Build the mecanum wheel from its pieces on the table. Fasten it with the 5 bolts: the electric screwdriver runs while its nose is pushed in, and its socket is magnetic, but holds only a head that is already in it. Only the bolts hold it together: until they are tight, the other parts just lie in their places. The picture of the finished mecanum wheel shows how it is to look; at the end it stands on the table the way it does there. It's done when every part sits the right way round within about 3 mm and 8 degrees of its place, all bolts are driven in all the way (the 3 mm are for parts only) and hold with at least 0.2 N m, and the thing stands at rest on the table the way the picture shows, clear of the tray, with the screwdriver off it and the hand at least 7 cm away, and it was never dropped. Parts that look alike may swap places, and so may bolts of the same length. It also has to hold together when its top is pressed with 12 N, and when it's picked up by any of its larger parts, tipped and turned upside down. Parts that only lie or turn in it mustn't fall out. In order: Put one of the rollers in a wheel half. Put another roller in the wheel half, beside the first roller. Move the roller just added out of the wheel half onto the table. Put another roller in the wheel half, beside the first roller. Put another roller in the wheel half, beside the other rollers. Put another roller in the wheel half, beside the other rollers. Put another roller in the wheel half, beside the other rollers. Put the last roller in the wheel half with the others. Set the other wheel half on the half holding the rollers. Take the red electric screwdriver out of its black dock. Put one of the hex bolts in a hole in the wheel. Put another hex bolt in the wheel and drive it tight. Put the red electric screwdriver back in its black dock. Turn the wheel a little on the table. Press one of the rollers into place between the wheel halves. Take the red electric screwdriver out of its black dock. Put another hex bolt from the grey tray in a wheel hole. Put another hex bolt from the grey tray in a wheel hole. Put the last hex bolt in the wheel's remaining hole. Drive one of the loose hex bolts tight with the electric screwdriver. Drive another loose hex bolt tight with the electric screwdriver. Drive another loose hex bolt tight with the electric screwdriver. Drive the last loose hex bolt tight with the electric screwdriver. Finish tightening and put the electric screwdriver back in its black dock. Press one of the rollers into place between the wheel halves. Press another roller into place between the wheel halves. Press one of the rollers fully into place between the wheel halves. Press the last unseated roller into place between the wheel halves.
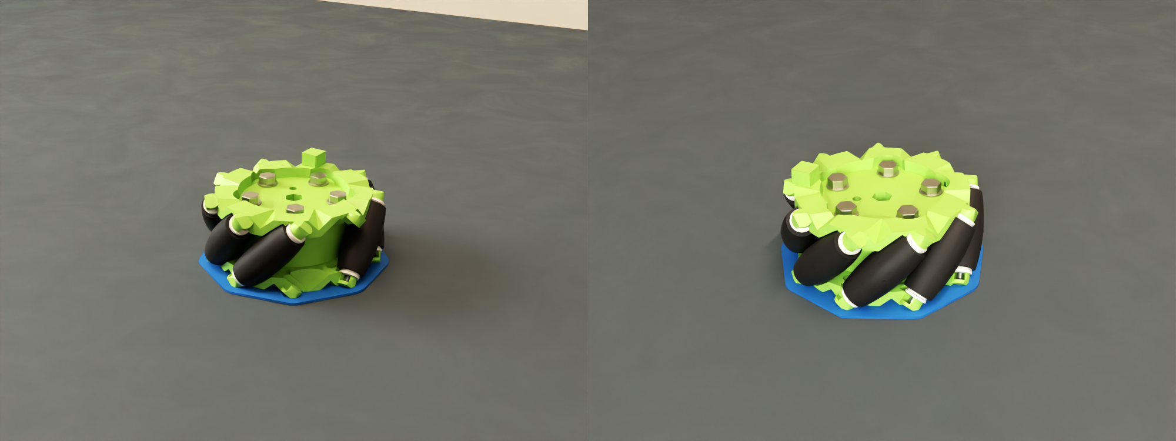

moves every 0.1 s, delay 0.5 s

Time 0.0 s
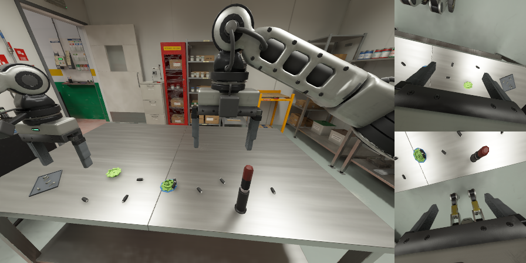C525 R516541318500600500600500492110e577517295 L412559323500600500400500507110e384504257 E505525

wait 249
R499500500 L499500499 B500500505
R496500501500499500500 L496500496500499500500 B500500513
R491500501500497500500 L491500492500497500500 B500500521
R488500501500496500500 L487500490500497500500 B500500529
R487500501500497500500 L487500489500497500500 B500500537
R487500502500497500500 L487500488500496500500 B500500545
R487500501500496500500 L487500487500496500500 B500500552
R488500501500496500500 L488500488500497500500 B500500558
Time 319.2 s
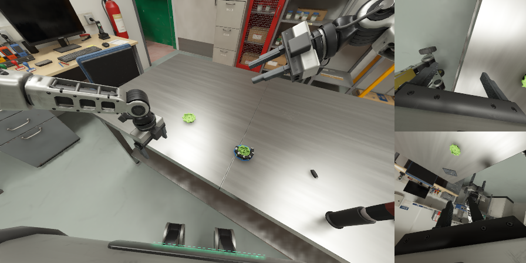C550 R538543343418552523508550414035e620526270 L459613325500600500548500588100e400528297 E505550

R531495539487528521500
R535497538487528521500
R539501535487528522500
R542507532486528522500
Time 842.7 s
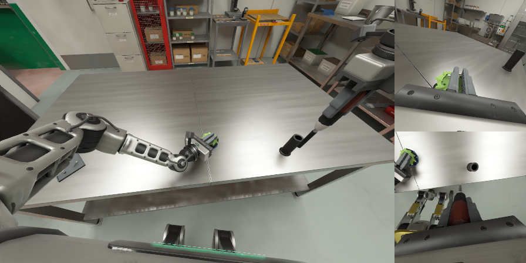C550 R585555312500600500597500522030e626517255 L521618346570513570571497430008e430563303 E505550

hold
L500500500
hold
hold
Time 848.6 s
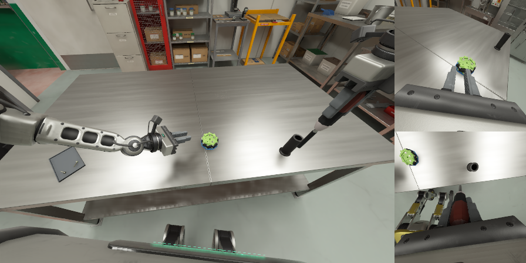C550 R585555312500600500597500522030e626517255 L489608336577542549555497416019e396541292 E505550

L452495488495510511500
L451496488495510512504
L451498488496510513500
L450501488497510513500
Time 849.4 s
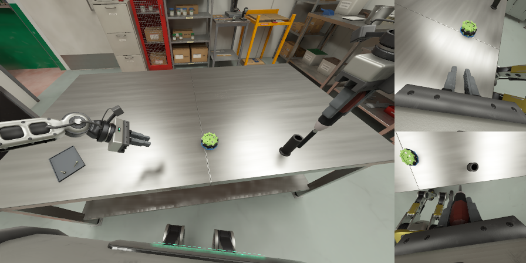C550 R585555312500600500598500522030e626517255 L451605326568570521531499405020e376536262 E505550

L449511489499510513503
L449511489499510513500
L449510488500510514495
L449510489500510514500
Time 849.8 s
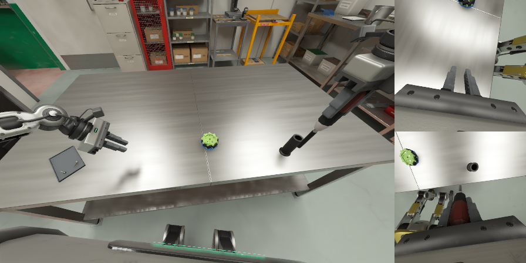C550 R585555312500600500597500522030e626517255 L430607320556583509518499402020e374533255 E505550

L448509489500509513500
L448510488501509513500
L448510488502510513500
L448509489502510513500
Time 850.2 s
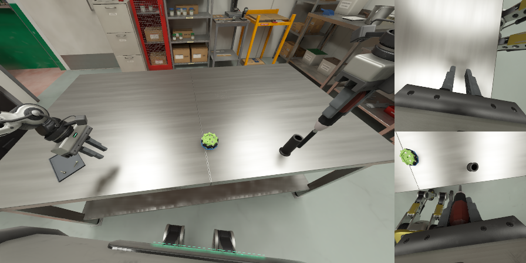C550 R585555312500600500597500522030e626517255 L405612315537593500501500400018e373531250 E505550

L453508491503509512500
L459508492503508511500
L469506494502506509500
L480503495501504506500
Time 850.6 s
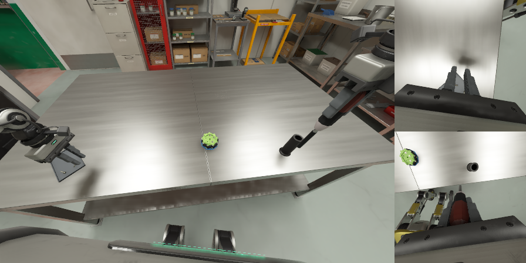C550 R585555312500600500597500522030e626517255 L385616310521598497489500401018e373530248 E505550

L489501497
hold
hold
hold
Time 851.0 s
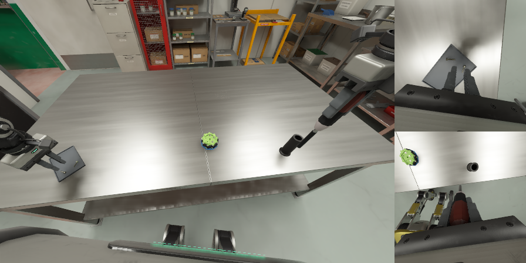C550 R585555312500600500597500522030e626517255 L366620306504600500476501403018e372528245 E505550

hold
hold
hold
hold
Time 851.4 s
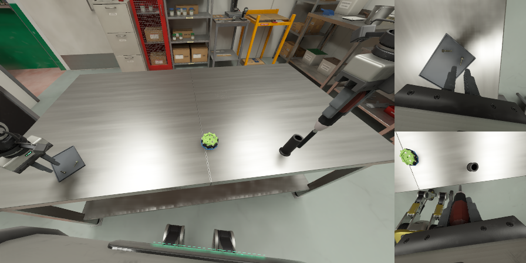C550 R585555312500600500598500522030e626517255 L362620305500600500473500404018e372528244 E505550

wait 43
L501502500
L502505499500501500500
L504509498500501500503
L506512498500501500500
L507514498500501500496
L507515498
L505513498500501500500
L502509499
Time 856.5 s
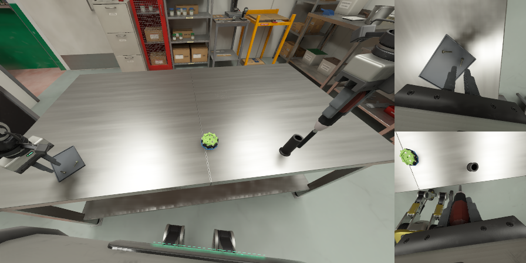C550 R585555312500600500597500522030e626517255 L363621305500600500473500404018e372528244 E505550

L500505500
L500503500
L500502500
hold
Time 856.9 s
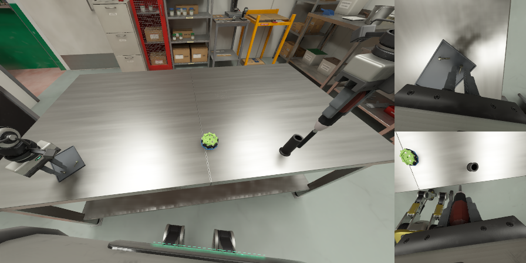C550 R585555312500600500597500522030e626517255 L366627304500600500472500404017e372529246 E505550

hold
hold
hold
hold
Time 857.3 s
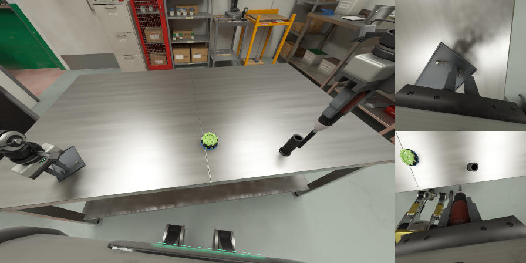C550 R585555312500600500597500522030e626517255 L366629304500600500471500404017e372530247 E505550

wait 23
L500502500500500500482
hold
L500502500
hold
hold
hold
hold
hold
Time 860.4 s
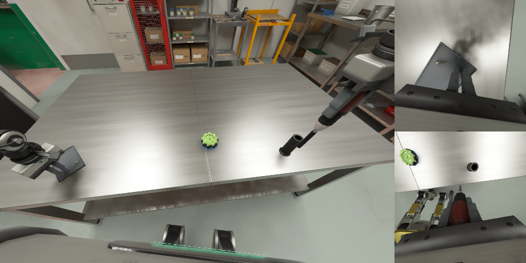C550 R585555312500600500597500522030e626517255 L366629304500600500471500404008e372530247 E505550

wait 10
L500500500
L499498500
L498495502
L497493506
L496494509
L494498511
L494502510
L496506506
L499507502
L499505500
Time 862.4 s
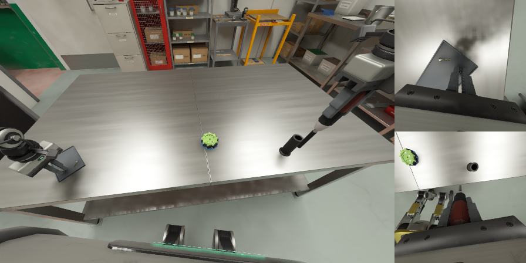C550 R585555312500600500598500522030e626517255 L365627306500600500471500404008e372530247 E505550

L500503500
hold
hold
hold
